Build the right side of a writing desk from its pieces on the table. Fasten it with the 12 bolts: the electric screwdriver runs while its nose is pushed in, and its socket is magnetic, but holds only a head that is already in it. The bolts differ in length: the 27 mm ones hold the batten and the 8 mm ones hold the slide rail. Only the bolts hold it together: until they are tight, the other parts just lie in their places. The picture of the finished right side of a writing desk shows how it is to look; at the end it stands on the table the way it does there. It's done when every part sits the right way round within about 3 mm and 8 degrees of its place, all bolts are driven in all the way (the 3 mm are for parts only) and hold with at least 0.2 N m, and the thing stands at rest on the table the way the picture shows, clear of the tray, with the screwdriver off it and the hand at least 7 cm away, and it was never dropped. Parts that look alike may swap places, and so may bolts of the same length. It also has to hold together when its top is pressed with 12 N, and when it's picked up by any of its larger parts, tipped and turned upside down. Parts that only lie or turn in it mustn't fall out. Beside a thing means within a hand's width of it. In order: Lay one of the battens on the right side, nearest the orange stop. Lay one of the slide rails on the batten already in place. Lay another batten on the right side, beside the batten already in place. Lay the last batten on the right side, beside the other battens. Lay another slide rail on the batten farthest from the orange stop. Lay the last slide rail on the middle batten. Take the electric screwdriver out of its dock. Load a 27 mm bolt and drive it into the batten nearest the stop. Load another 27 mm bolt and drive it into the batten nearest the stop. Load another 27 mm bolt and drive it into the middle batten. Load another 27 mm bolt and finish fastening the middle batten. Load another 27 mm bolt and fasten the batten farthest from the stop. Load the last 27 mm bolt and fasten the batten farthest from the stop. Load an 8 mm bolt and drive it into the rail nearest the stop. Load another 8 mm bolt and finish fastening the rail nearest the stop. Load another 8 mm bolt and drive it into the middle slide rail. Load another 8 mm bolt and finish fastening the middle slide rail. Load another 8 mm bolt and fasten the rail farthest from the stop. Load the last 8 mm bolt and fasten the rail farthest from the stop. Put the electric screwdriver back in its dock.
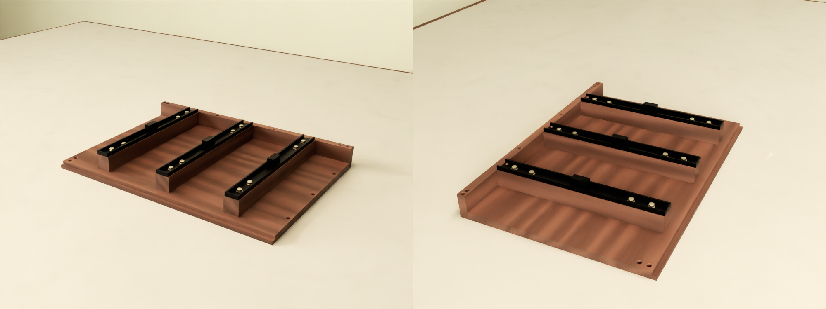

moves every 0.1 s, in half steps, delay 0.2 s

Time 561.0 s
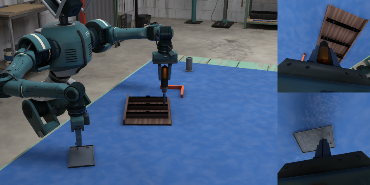C521 R442676570502600501482499598002e371622592 L531645664496600501400497496032e522605737

R505498507501480494500 L500506498
R510496512500460490500 L496504499499500496500
R515494518502440486500 L487502498500500490500
R518490523501428482500 L476502500499500482500
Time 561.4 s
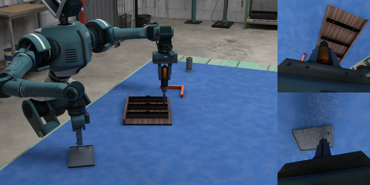C521 R442676571505600502471500596002e370622592 L531644664497600502400497496032e522605736

R521490527501420480500 L466504502499502472500
R519490529496414478500 L460508501498502468500
R519490529494414477500 L458512501498500466500
R519490529492416475500 L462512501498500468500
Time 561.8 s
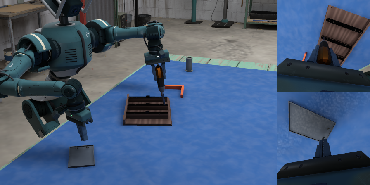C521 R446674576517598508424508565002e367623592 L525644664515599501401515497032e522603737

R522490531489416473500 L468510502499500474500e491480485
R521490529485416472500e486498502 L478506502499500484500
R521488529483418471500 L484498501501500492500
R519488529480420469500 L486484498e493478493
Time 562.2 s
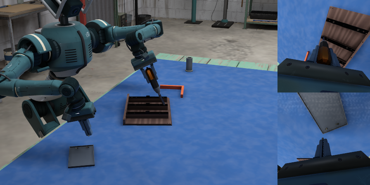C521 R451672582529595515404528505002e363624593 L517646664538592500408538496032e521600735

R517488529478420465500 L483474495498498500500e489464496
R517486527473422464500 L477466486491496508500
R517484527469424465500 L467466473485492519500
R519488529468424465500 L458470455477486532500
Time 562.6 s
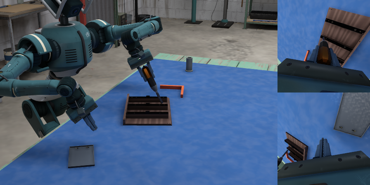C521 R456669588541589521429545445002e360624593 L514642664539592499408539495032e519595734

R519488529467426461500 L447472438469482542500
R519488529465428459500 L443470429464480549500
R519488529461430460500 L444468424465478555500
R521486529458432459500 L444470424470478558500
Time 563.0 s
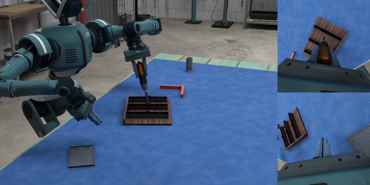C521 R460666594552581526485538409002e357625594 L503636653513598484403510479032e519596731

R519486529456434457500e490500504 L443470427473478557500e497530480
R517486527459442461500 L446470432477480555500
R514484524464452466500 L451472440480484550500
R511488518475466474500 L465484453486488537500
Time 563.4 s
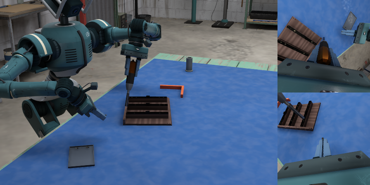C521 R465662601563572530540503408002e355626595 L491630637476589462414462466032e518602727

R510488512485480484500 L476492470490492522500
R508490509493490493500 L487498484494496511500
R505494507498496498500 L495500493
L497500496
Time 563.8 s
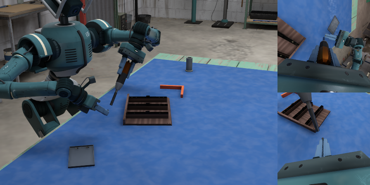C521 R468659605567567532558480421002e355627595 L484628628459577452429440464032e517608723

hold
hold
hold
hold
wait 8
